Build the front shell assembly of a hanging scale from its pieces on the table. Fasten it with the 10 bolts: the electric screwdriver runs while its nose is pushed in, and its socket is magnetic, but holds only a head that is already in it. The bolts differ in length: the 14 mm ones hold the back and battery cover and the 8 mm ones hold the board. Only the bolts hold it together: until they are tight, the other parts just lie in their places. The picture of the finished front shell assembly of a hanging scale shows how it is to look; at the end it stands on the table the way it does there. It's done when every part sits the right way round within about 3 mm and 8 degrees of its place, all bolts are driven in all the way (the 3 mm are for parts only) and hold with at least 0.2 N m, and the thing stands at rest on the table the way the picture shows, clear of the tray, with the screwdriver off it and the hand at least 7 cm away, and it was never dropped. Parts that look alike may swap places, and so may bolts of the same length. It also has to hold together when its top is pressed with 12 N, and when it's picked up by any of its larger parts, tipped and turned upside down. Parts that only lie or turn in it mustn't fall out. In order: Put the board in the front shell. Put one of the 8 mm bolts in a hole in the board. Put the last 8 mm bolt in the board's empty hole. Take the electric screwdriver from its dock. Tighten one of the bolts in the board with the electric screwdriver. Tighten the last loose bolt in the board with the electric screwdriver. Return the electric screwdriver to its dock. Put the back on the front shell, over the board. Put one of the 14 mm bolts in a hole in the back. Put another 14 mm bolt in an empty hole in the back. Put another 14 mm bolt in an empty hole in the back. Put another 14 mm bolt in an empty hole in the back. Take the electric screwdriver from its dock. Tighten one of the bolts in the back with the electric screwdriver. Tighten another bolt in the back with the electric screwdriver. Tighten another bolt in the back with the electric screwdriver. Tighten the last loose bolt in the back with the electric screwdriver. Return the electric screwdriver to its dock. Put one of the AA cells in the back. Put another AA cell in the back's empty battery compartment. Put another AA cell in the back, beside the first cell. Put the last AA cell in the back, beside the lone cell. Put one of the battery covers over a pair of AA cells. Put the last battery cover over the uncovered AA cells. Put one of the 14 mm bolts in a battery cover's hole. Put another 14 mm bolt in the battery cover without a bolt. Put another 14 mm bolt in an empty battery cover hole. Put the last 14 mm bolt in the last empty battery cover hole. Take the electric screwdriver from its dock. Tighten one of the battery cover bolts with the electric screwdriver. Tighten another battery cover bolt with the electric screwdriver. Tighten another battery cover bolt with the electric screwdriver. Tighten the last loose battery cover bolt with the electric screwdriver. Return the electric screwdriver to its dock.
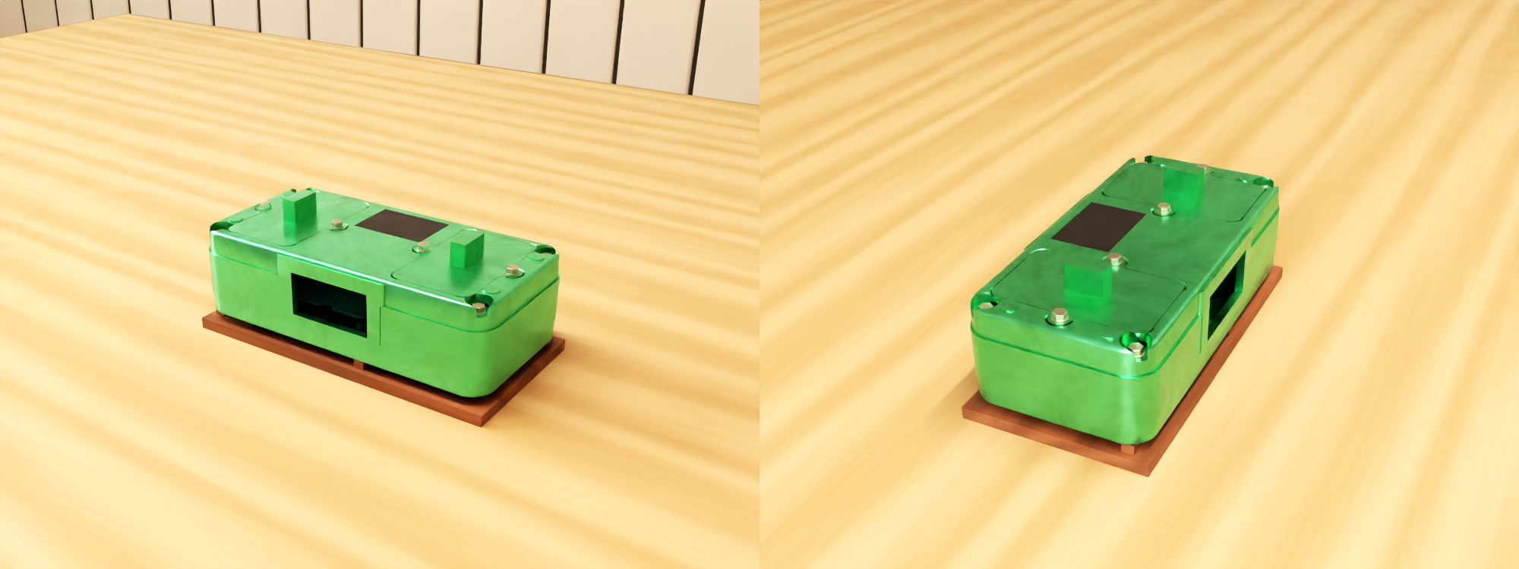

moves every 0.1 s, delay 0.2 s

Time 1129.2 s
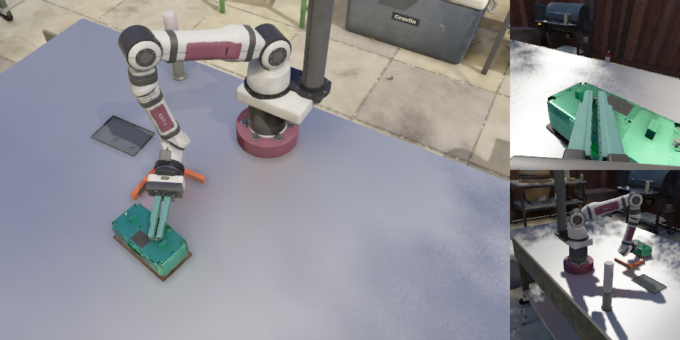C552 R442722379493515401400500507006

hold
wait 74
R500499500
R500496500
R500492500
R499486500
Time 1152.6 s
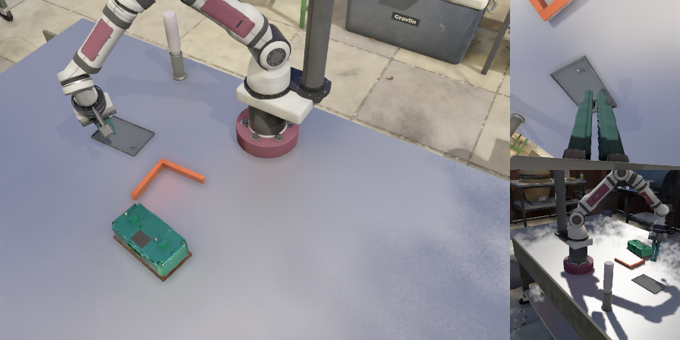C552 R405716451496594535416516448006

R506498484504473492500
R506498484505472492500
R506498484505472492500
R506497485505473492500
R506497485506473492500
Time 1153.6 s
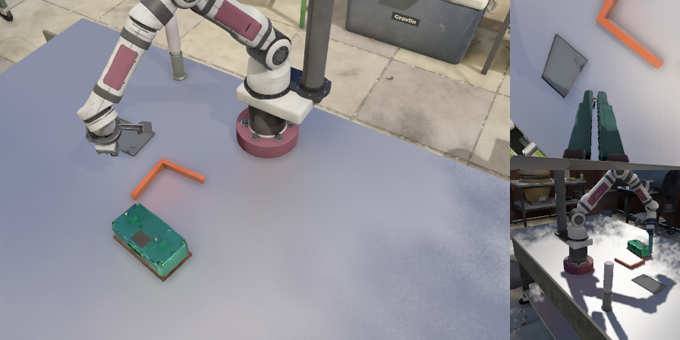C552 R413713434481588543509546411006

R507499485507473495500
R507499485508473495500
R506498484508473496500
R506499484509473497500
R506499484509473497500
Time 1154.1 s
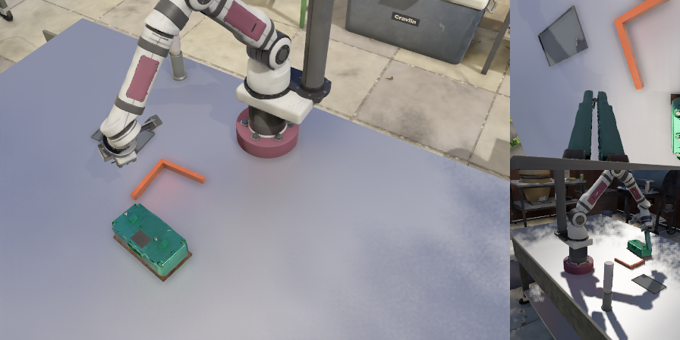C552 R416712425467584542555554436006

R506498485509473498500
R506498485510473500500
R506498485511473501500
R506498485511474502500
R506498486512474503500
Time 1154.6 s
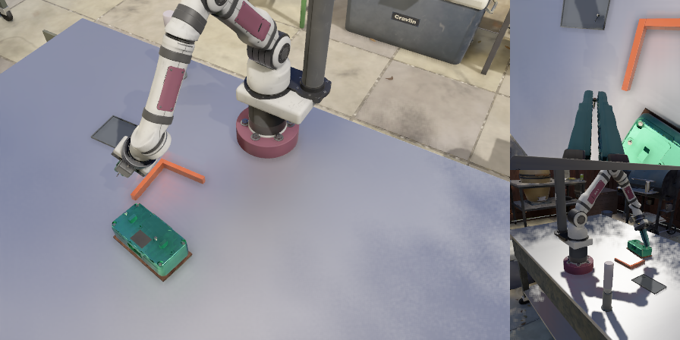C552 R419711416449578536578560483006

R506499486512474504500
R505499486513475505500
R505499486514475506500
R506499486514476507500
R506499486514476508500
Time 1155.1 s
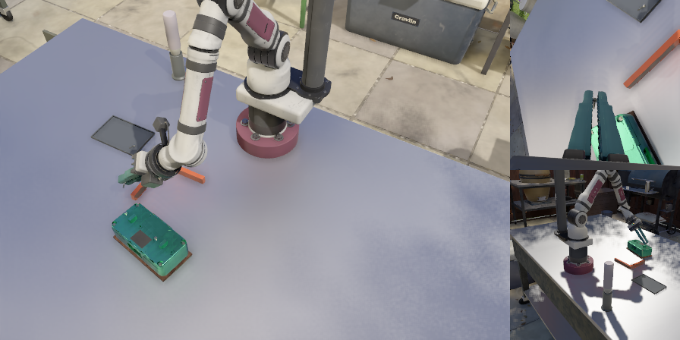C552 R423710409428566523569563535006

R505499487515477509500
R505498487515478510500
R505499487516479511500
R505500487517479512500
R505500487518480512500
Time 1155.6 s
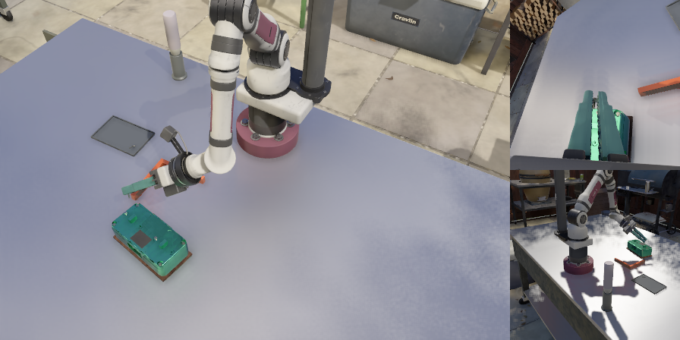C552 R426710401413548504534555576006

R505500488518482513500
R506501487518483514500
R506502486519483514500
R506505486519485514500
R506509486517488513500
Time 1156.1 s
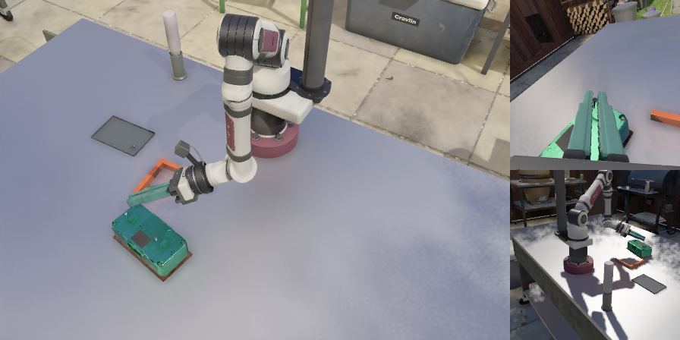C552 R429710394405528485493528596006

R505513489513491510500
R503515493508494506500
R501515497504497503500
R500512499
R500507501
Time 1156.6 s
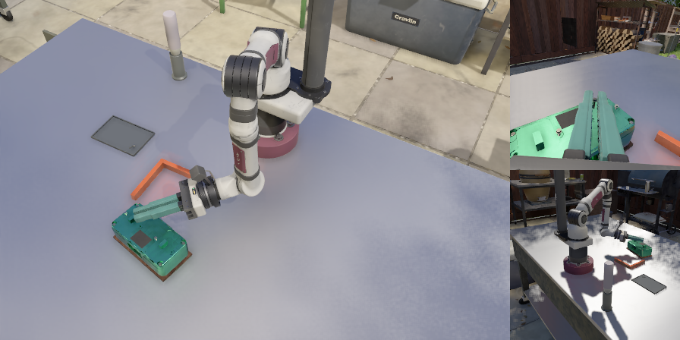C552 R431716388405515473473501596006

R500503500
hold
hold
hold
hold
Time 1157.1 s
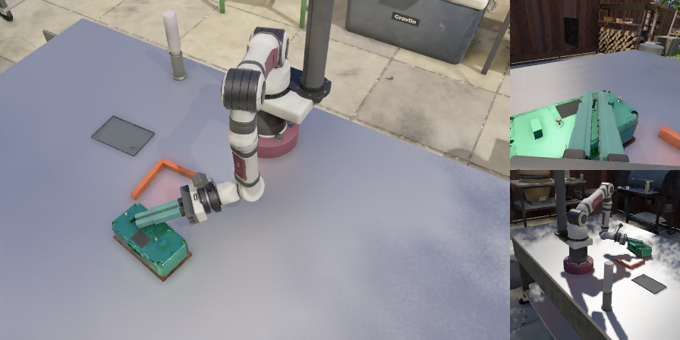C552 R431719388405515473473501596006

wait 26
R500501501
R500503501
R499503501
R499502500
R500502500
hold
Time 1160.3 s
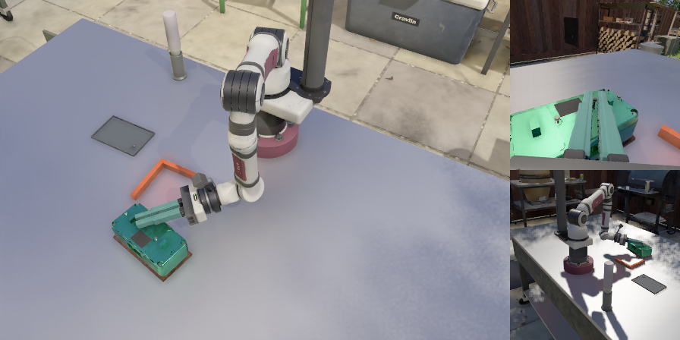C552 R431720389405515473473501596006

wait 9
R500501500
hold
R500502500
R500502500
R500502500
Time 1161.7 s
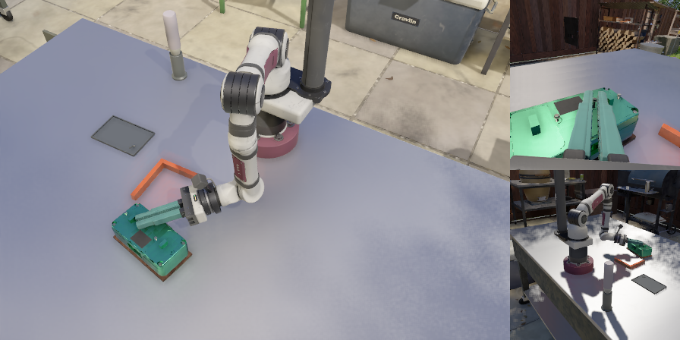C552 R431720389405515473473501596006

R500503500
hold
R500501500
hold
hold
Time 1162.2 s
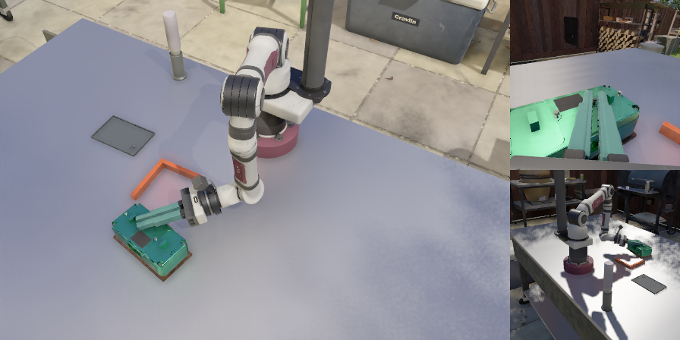C552 R431722389405515473473501596006

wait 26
R500500500500500501504
hold
hold
hold
hold
hold
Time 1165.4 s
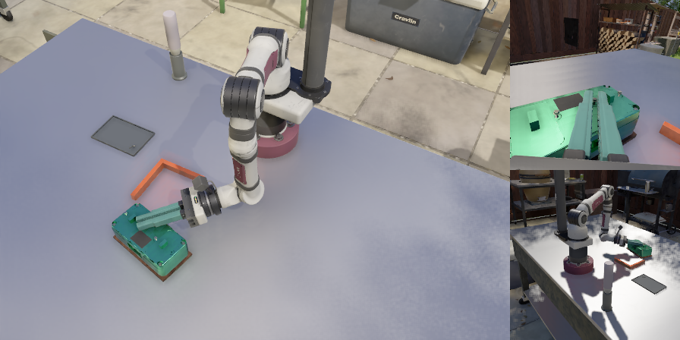C552 R431722389405514473473500596006

hold
hold
hold
hold
hold
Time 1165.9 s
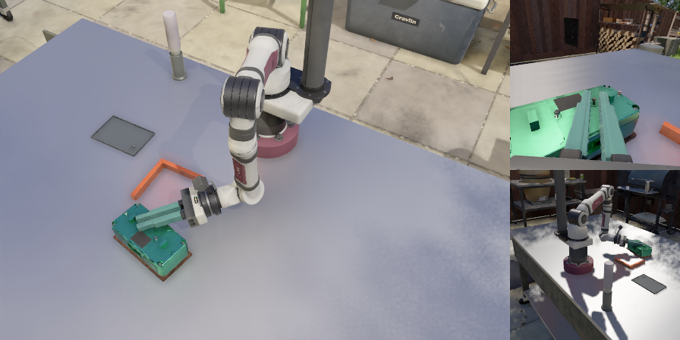C552 R431722389405514473473500596010

hold
hold
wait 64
R500498500
R500494500
R500489501499500499500
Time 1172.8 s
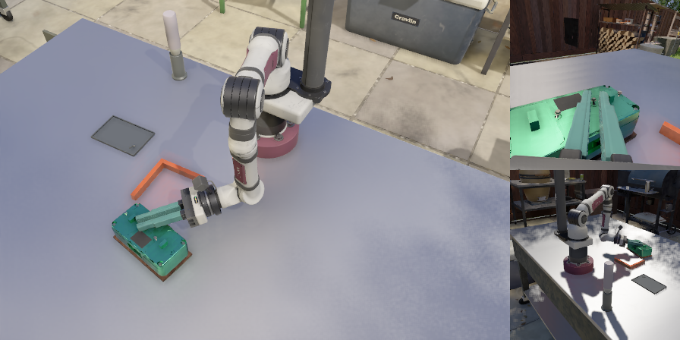C552 R431721389405514473473500596010

R500483502498502497500
R499482506493506493500
R497483512487510489500
R496488514483514487500
R496494514482516485500
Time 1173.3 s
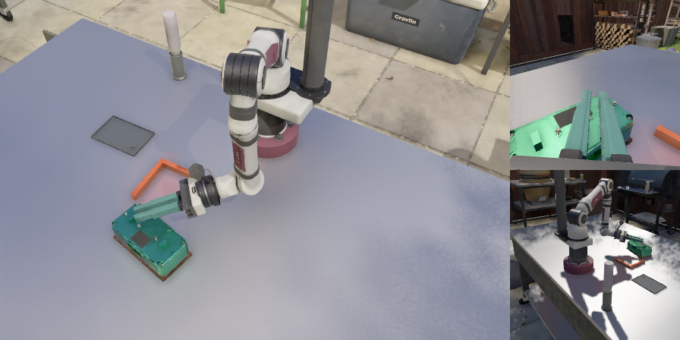C552 R431713391405522479481513597010

R496499514483518485500
R496500514483520485500
R497500513483521486500
R497500512484521486497
R497501513485522487497
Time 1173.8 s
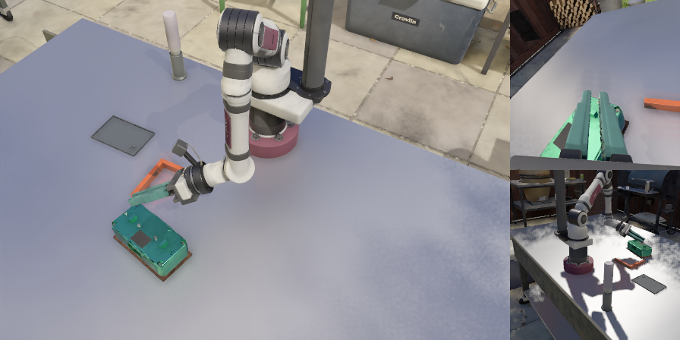C552 R428712399410544500522544587010

R497501513486523488500
R497501513487523489497
R497501513487524490500
R496502514487525491500
R496502514488526493500
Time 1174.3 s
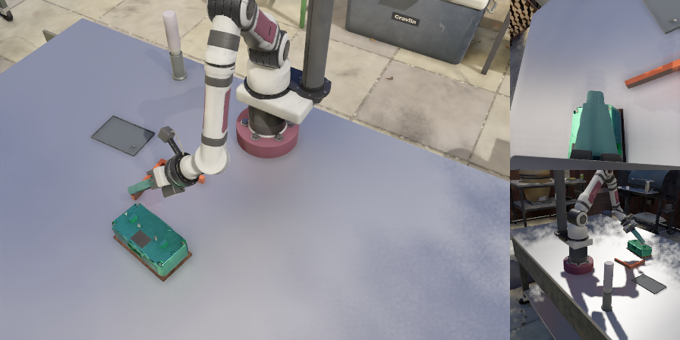C552 R427713406427565521564555554000

R497502515489526494500
R497502515489527495500
R496502515489527496500
R496502516490527497500
R496502516490528499500
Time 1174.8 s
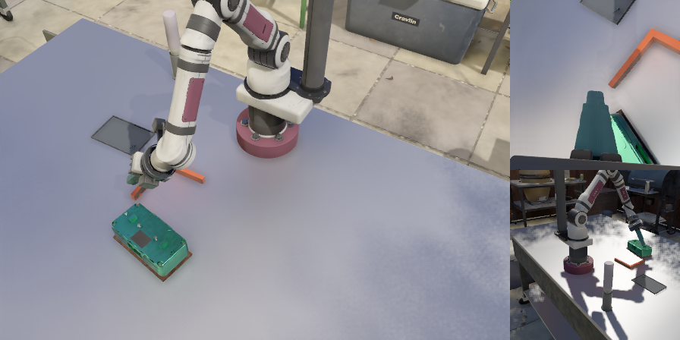C552 R425714414450579535585553503000

R496503516490528500500
R496503517491528501500
R496502517492528502500
R497502516492528503500
R496502516492528504500
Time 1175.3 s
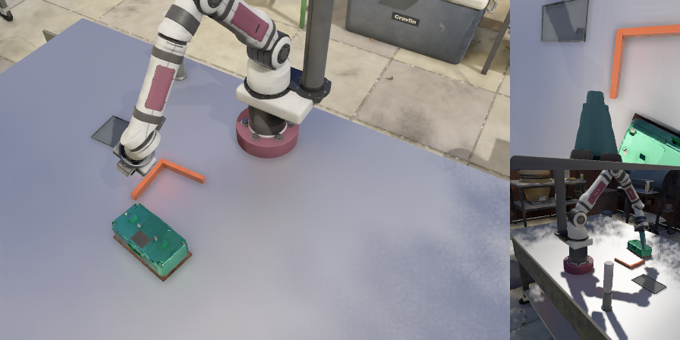C552 R422715423470586541572549451000

R496502517493528505500
R496503517493528505500
R496503517494527505500
R496503517494528506500
R496503516494528507500
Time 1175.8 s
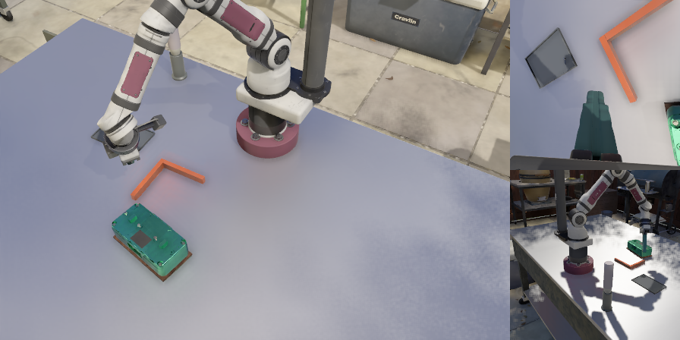C552 R420717432485590541532543416000

R496503516494528507500
R497503516494528507500
R496502516494528507500
R496502516494527506500
R496502516494527506500
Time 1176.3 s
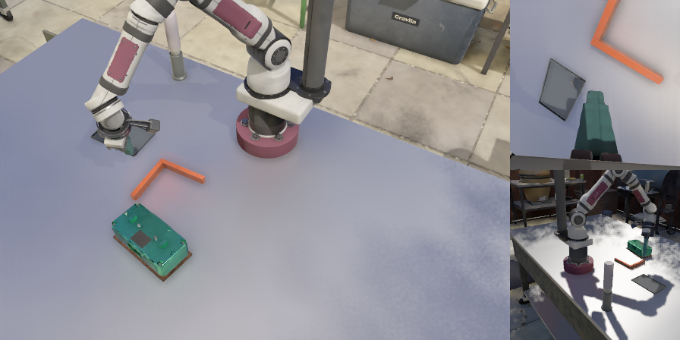C552 R418718441494593535478533408000

R496502516494528507500
R496503515494528507500
R496504515494528506500
R496504515493528505500
R497504515493528505500
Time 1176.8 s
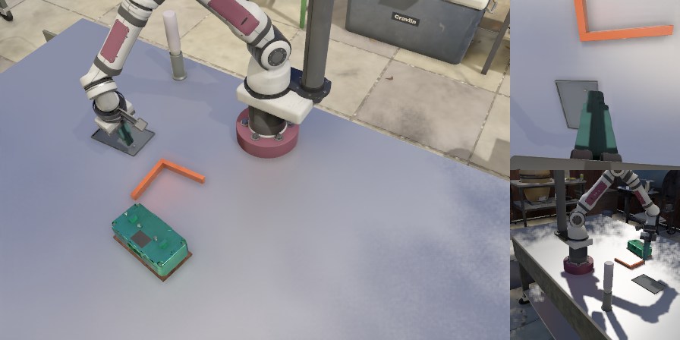C552 R416720449499597525431517430000

R497505514493528505500
R496505514492528504500
R496506515492527503500
R496508515492525503500
R496510514492522503500
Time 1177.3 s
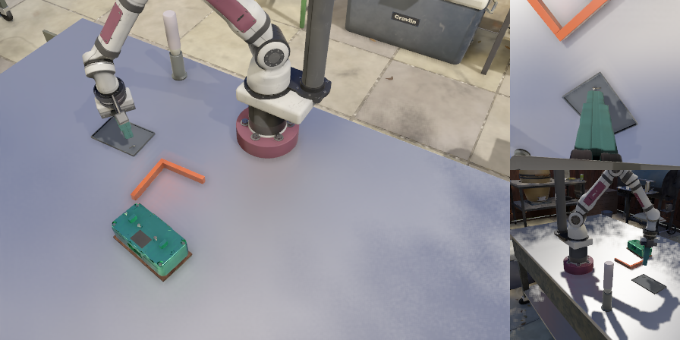C552 R414723457501599510404504474000

R497511511494517502500
R498512508497511501500
R499510505499505500500
R500507502499502500500
R500504501
